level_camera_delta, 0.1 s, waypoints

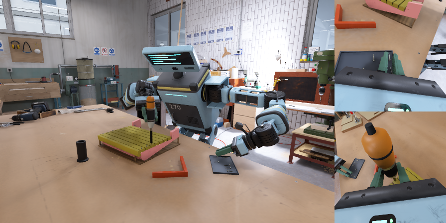R -71 209 800, 22 57 -79, -96 0 -27, 35. L 229 362 784, -80 51 32, 38 0 93, 13. Base. Camera 1153, 0 22 98, 100 0 0

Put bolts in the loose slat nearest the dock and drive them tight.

R502499501500501500465 L501500500 B499500500
